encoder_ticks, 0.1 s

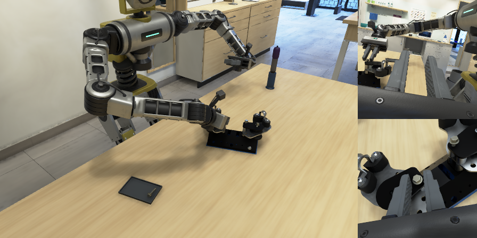R joints 71 38 -90 87 -49 43 -69, 477 -14 105, -1 85 -53, 100 -1 -3, 18. L joints 42 87 -82 92 11 95 -132, 299 312 205, 0 -96 26, -100 -1 -4, 24. Torso joints 366. Base. Camera 919 -796 638, -55 66 -51, 77 64 0
2858,2485,1028,3035,1488,2533,1261,18,2524,3035,1121,3094,2177,3125,547,24,366,0,0,2048

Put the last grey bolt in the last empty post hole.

2863,2487,1028,3038,1487,2533,1267,18,2524,3035,1121,3093,2177,3125,548,24,366,0,0,2048
